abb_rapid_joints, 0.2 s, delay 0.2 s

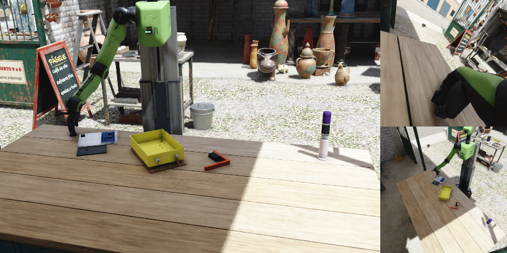R joints 16 25 53 -101 139, 346 -455 778, -1 0 -100, -89 -46 1, 44, tips 15 17 124, 24 76 125, 6 76 125, -10 40 66. Torso joints 829. Base. Camera 2348 315 1590, -93 -5 -37, -4 100 -3
MoveAbsJ [16.0,24.8,53.3,-101.1,138.7], vmax, fine, tool0;
g_MoveTo 43.7;
Set_thumb [15.0,17.5,124.4];
Set_index [23.6,76.4,125.3];
Set_middle [6.1,76.1,125.3];
Set_ring [-9.9,40.4,66.1];
Set_torso [829.0];
Set_base [0.0,0.0,0.0];

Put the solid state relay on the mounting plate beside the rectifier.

MoveAbsJ [16.3,24.6,52.3,-100.2,138.7], vmax, fine, tool0;
g_MoveTo 35.7;
Set_thumb [15.0,22.5,124.4];
Set_index [23.6,71.4,125.3];
Set_middle [6.1,71.1,125.3];
Set_ring [-9.9,40.6,66.2];
